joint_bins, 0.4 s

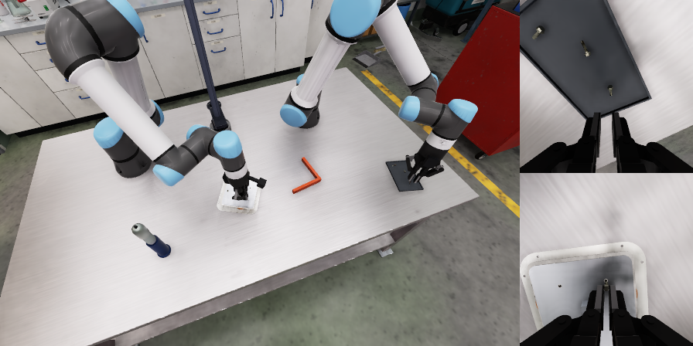R joints 35 19 117 140 88 -20, 416 -3 55, 6 7 -100, 82 -58 1, 5. L joints -44 19 115 134 75 -89, 570 638 61, 18 -19 -97, 71 71 -1, 12. Camera 871 -69 829, -56 16 -81, 33 94 -4

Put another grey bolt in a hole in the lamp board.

128 128 128 128 128 128 0 127 134 130 136 128 125 36
